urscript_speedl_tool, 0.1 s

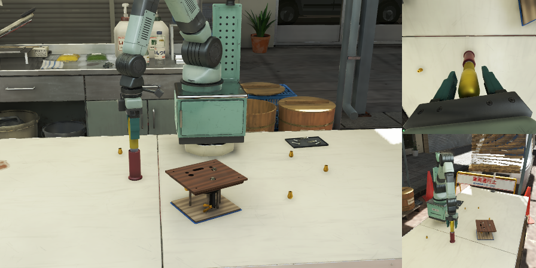R -218 543 1561, 0 100 0, 27 0 -96, 58. Camera 707, 0 33 94, 100 -1 0

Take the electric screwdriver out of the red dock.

speedl(in_tool([0.000, 0.000, 0.000, 0.00, 0.00, 0.00]), a=5)
rq_move(205)
